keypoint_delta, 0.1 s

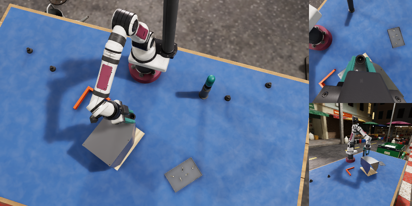R -105 1086 284, 37 92 9, 21 2 -98, 29. Camera 1307, -1 95 30, 100 1 0

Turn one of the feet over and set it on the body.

R500502500501500494499500506
